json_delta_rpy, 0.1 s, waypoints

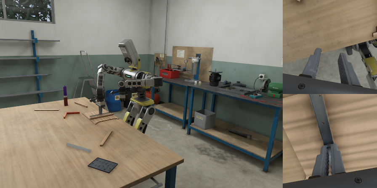R 448 47 53, 0 0 -100, 0 -100 0, 7. L 370 316 172, 0 0 -100, -50 -87 0, 34. Base. Camera 1198 1711 708, -57 -78 -25, -81 59 3

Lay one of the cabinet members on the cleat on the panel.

{"right": {"position": {"x": 0.0, "y": 0.0, "z": -10.0}, "grip": 0.04}, "left": {"position": {"x": -0.6, "y": -0.4, "z": -0.3}, "rotation": {"roll": -0.1, "pitch": 0.1, "yaw": -0.1}}, "base": {"forward": 0.0, "left": 0.0, "turn_left": -0.1}}
